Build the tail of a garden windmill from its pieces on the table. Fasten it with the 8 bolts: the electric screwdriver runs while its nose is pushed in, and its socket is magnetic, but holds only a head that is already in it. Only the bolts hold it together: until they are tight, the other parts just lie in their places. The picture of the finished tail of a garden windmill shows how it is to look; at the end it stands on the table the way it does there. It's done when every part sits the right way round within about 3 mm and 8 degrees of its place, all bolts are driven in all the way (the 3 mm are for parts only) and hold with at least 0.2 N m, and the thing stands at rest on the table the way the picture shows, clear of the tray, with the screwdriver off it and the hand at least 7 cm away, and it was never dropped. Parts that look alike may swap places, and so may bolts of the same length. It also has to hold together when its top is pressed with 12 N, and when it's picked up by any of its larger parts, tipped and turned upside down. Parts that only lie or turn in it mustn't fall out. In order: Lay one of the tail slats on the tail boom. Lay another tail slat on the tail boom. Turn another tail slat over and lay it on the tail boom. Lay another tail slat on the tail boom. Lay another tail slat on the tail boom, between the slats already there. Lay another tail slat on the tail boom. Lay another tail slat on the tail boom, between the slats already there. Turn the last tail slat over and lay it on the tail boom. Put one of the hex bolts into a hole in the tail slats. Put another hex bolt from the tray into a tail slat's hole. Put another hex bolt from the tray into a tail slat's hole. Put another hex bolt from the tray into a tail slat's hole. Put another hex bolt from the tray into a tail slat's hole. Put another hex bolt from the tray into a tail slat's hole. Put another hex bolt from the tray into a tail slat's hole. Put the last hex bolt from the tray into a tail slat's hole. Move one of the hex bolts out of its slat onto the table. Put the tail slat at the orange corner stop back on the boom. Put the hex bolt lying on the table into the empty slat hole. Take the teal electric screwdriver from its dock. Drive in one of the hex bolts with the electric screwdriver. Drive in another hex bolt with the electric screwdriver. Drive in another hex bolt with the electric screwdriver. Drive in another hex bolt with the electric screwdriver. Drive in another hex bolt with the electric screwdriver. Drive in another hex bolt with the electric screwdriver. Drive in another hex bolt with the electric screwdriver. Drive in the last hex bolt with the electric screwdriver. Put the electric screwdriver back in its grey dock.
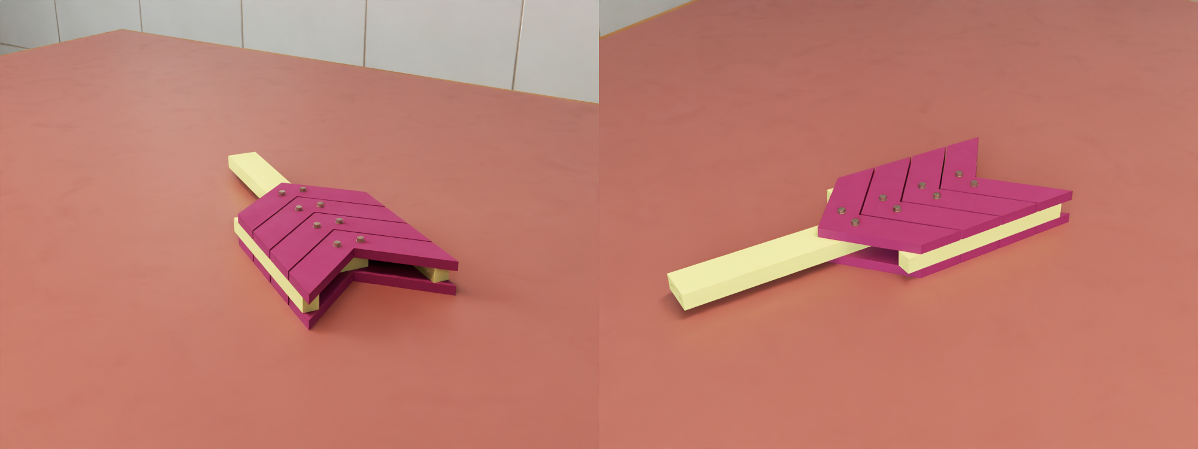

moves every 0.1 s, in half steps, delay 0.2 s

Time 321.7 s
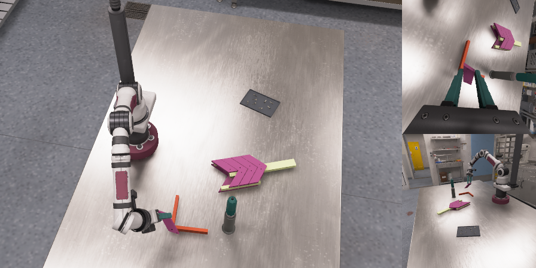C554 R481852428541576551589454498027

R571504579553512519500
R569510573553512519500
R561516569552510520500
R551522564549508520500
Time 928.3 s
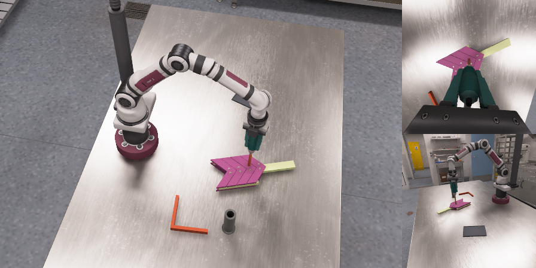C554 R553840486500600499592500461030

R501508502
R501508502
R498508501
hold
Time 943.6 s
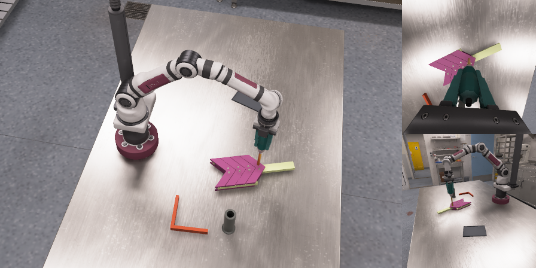C554 R562841487500600500592500461030

hold
hold
R501508502
hold
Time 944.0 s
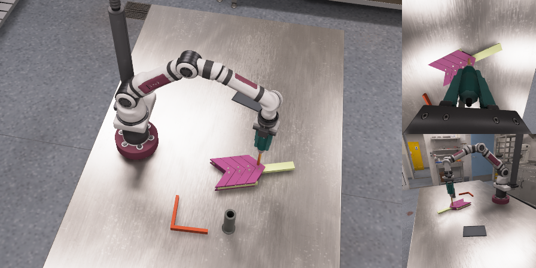C554 R562841487500600500592500461030

hold
hold
hold
R498508501
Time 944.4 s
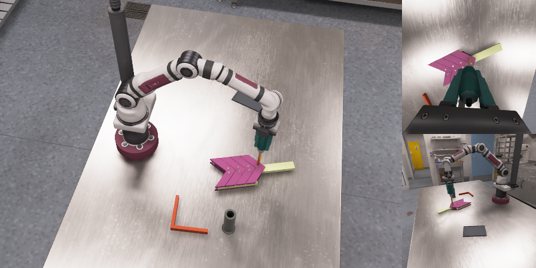C554 R562841487500600500592500461030

hold
hold
hold
hold
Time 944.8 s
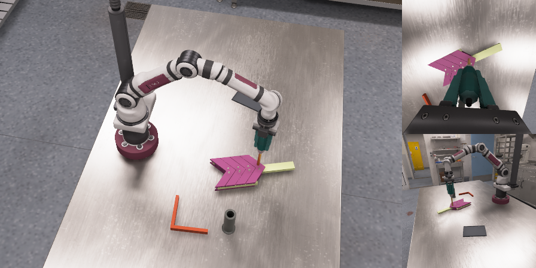C554 R562842487500600499592500461030

hold
hold
R500508500
hold
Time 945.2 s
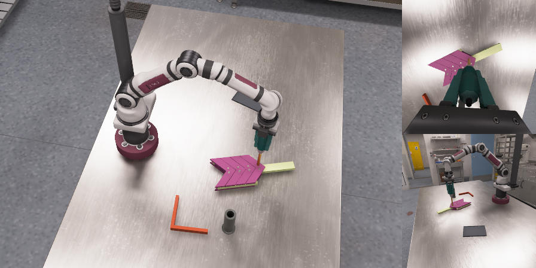C554 R562842487500600499592500461030

hold
hold
R498508501
hold
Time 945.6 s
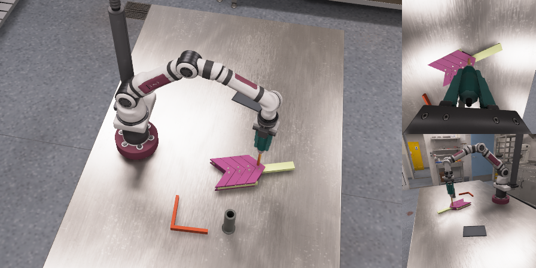C554 R562842487500600500592500461030

hold
R500506500
hold
hold
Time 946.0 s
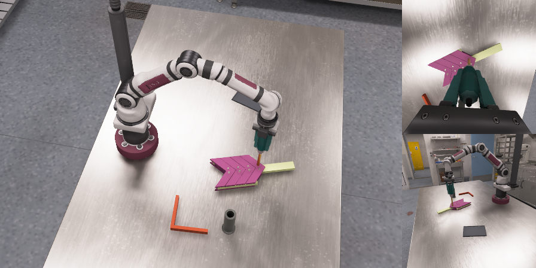C554 R562842487500600500592499461030

R500508500
hold
hold
R500508500
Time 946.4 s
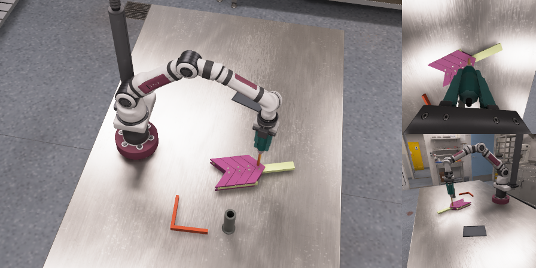C554 R562842487500600500592500461030

hold
R500508500
hold
hold
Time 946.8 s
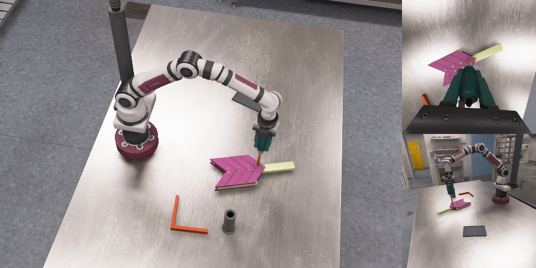C554 R562842487500600500592500461030

hold
hold
hold
hold
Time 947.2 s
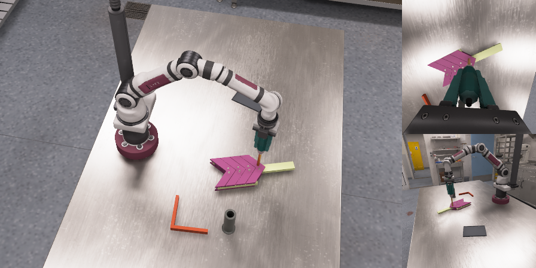C554 R562842487500600500592500461030

hold
hold
R500508500
hold
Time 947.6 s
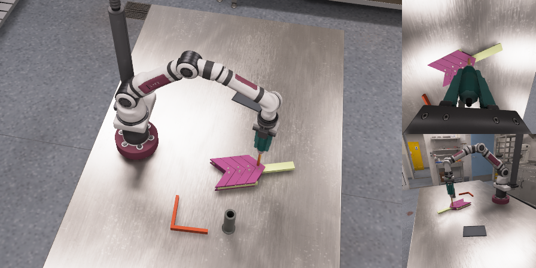C554 R562842487500600500592500461030

hold
hold
hold
hold
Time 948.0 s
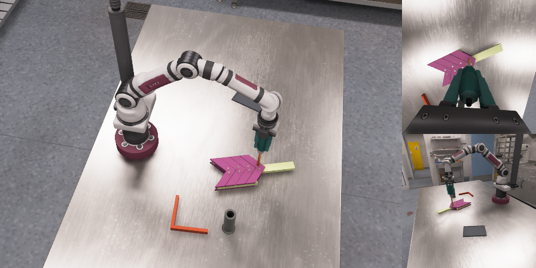C554 R562843487500600500593500462030

hold
hold
hold
hold
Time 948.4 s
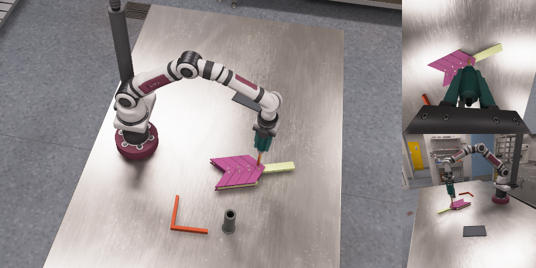C554 R562843487500600500592500461030

hold
hold
hold
hold
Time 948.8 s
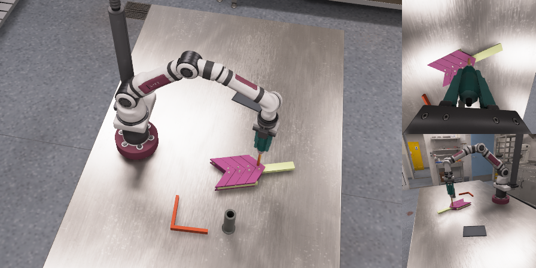C554 R562843487500600500592500461030

hold
hold
hold
hold
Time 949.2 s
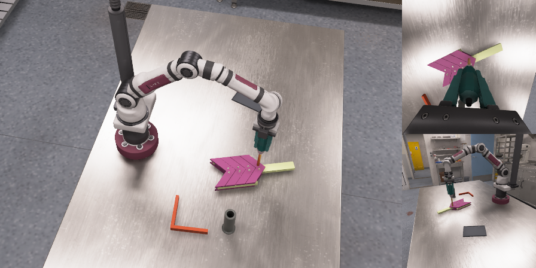C554 R562843487500600500592500461030

hold
hold
hold
hold
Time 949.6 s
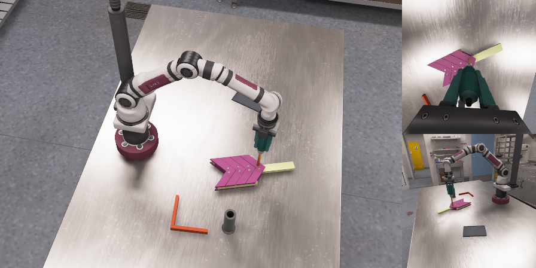C554 R562843487500600500592500461030

hold
hold
hold
hold
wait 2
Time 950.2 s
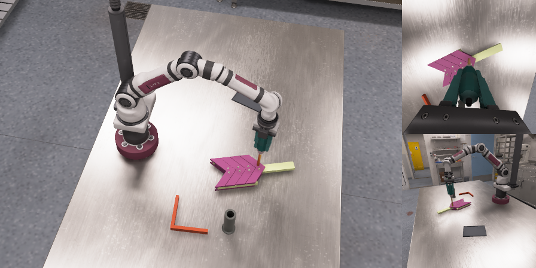C554 R562843487500600500592500461030

hold
hold
hold
hold
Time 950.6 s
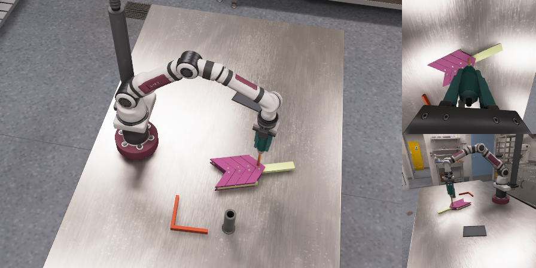C554 R562843487500600500592500461030

hold
hold
hold
hold
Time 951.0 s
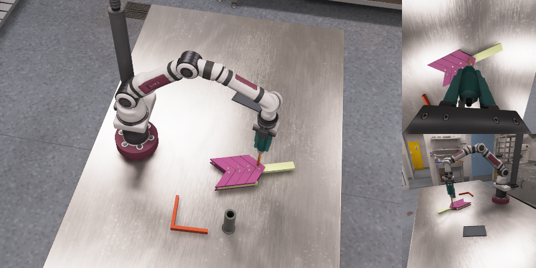C554 R562843487500600500592500461030

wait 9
R500506500
R500502497502500499500
R501500494504500499500
R498500491509500498500
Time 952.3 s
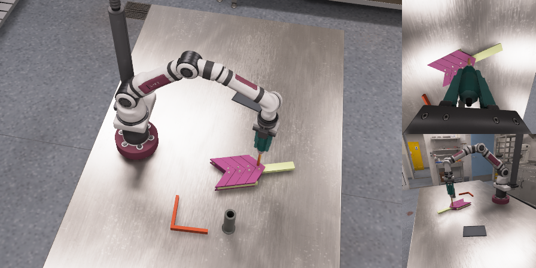C554 R562842487500600500592500461030

R497502487512500496500
R498502484516500498500
R499502483517500499500
R498502481517502496500
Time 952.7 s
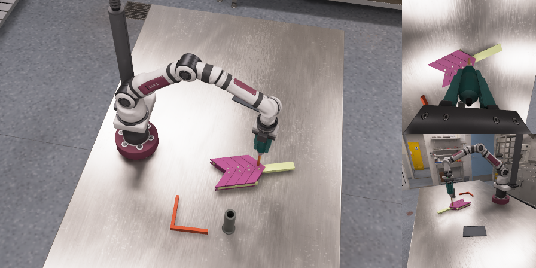C554 R561842484502600508592501462030

R498504481520502497500
R497504480520500497500
R497504480517500496500
R495504481516500498500
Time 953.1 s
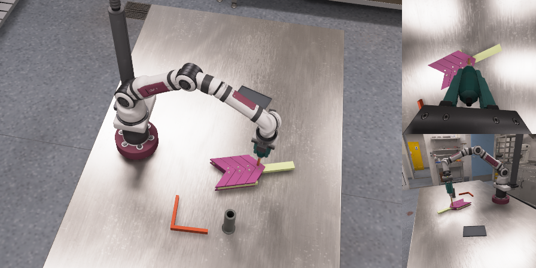C554 R561843480503597523592506462030

R498500484513500500500
R498494488507500499500
R499488496
R502482503496500501500
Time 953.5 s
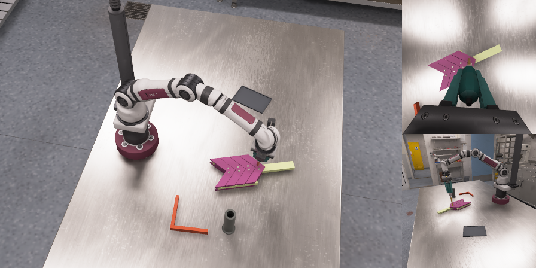C554 R560843476505594534592509463030

R503480507491500502500
R503482510488500502500
R503486510487500503500
R503490510484500502500
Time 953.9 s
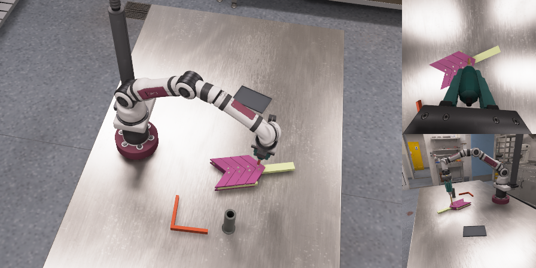C554 R561840477504596529592507462030

R503492510481500502500
R504492512480500503500
R504494512480500503500
R505496509481500502500
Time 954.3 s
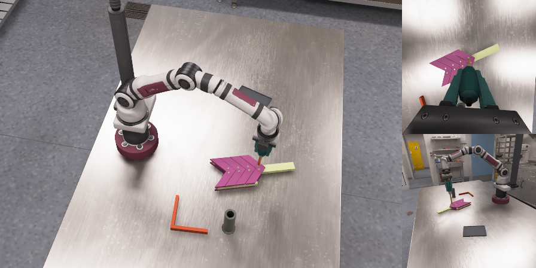C554 R562838480502599515592504462030

R503496507484500502500
R503498507487500503500
R502500506488500502500
R502502506491500502500
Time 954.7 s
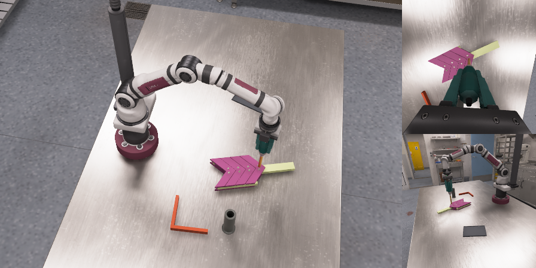C554 R562838481501600503592501461030

R501500504496500501500
hold
hold
hold
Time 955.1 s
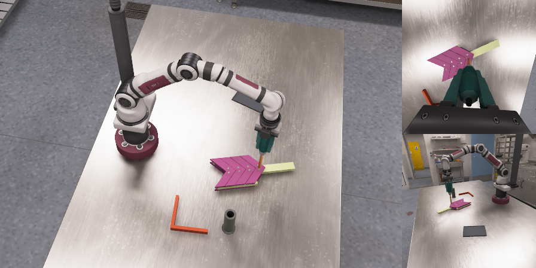C554 R563838483500600498592500461030

hold
hold
hold
hold
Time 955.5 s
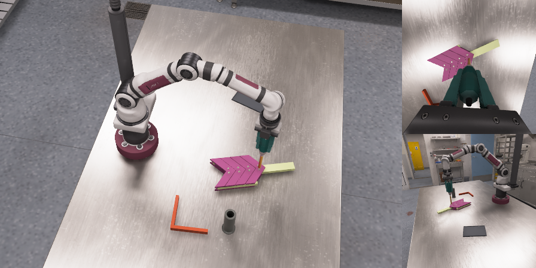C554 R563838483500600498592500461030

hold
hold
hold
hold
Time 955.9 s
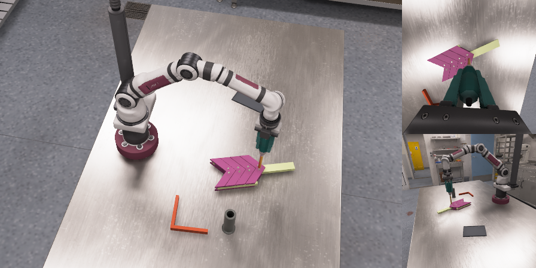C554 R563838483500600498592500461030

hold
hold
hold
hold
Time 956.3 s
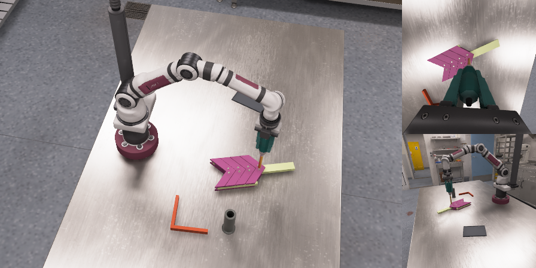C554 R563838483500600498592500461030

hold
hold
hold
hold
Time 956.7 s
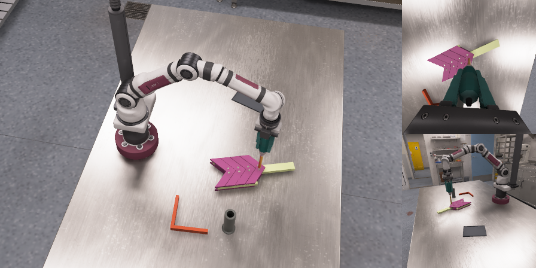C554 R563838483500600498592500461030

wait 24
R500502497
R501506494
R501506494
R500506497
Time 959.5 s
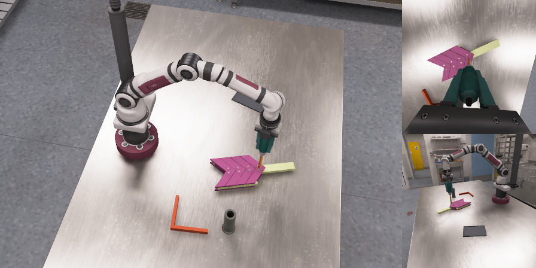C554 R563839482500600498592500461030

R500506500497500500500
R500506500
R499506498500500500500
R499508498
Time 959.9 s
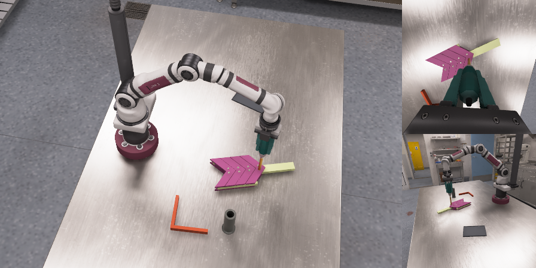C554 R563840482500600498592499461030

R499508498
R500510500
hold
R500508500
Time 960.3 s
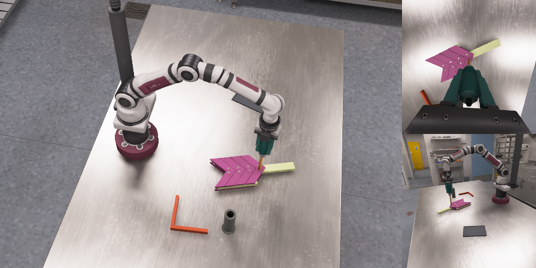C554 R563841482500600498592500461030

hold
hold
hold
R500508500
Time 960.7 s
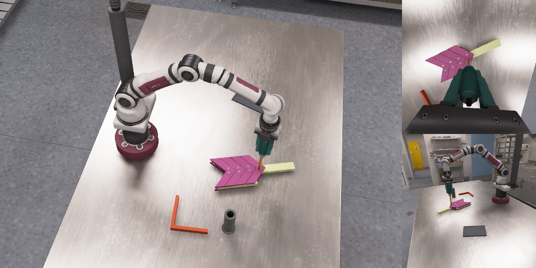C554 R563841482499600498592500461030

hold
hold
hold
hold
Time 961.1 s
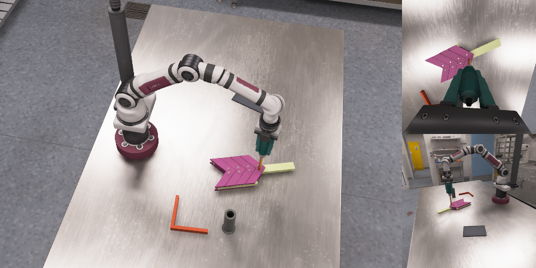C554 R563841482499600498592500461030

hold
hold
hold
R499506498
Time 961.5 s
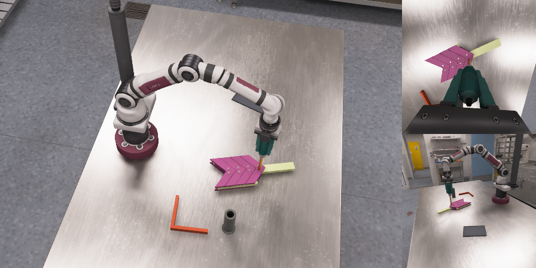C554 R563841482499600498592500461030

hold
R500506500
hold
R498506501
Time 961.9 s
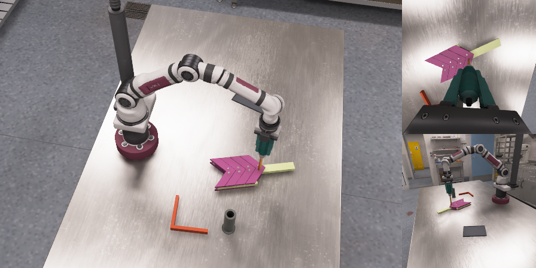C554 R563842482500600498592500461030

hold
R500506500
R500508500
hold
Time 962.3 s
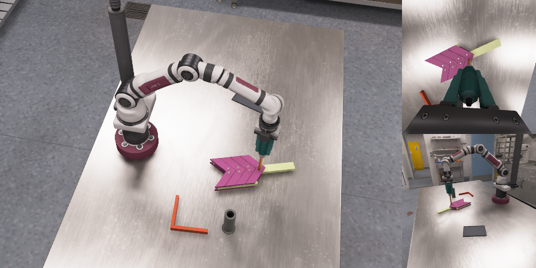C554 R563842482500600498592499461030

hold
hold
hold
R500508500
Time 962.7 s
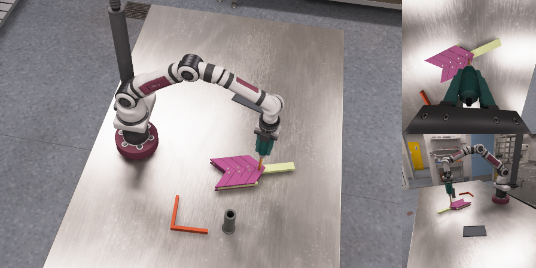C554 R563842482500600498592499461030

hold
hold
hold
hold
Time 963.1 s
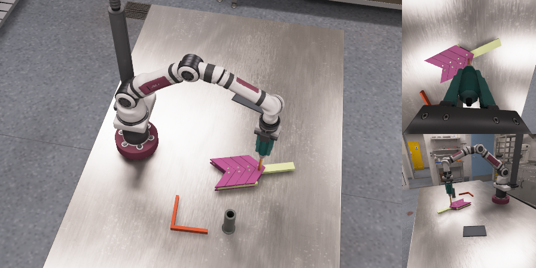C554 R563842482500600498592500461030

R500508500
hold
hold
hold
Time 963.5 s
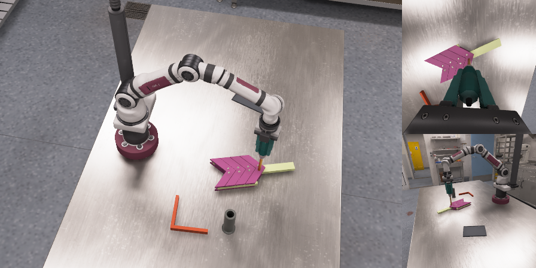C554 R563842482500600498592500461030

hold
R499506498
hold
R500506500
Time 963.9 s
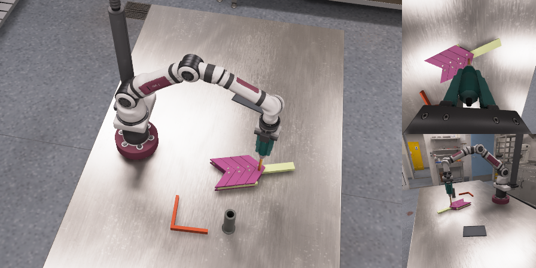C554 R563842482500600498592500461030

hold
hold
hold
hold
